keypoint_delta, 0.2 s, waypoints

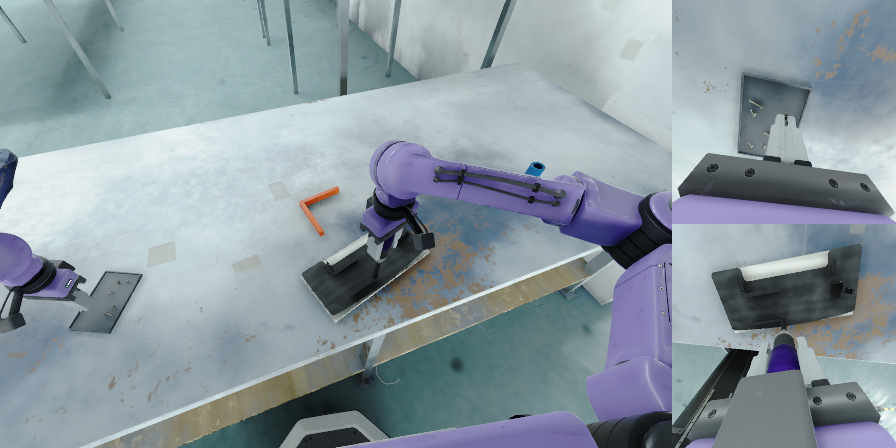R 95 503 340, 0 100 2, 79 -1 62, 37. L -561 625 272, 0 100 5, -100 0 5, 2. Base. Camera 666, 0 78 62, 100 0 0

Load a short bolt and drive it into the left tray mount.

R477500490549501531492498486 L500500500496500501505500501 B500500500
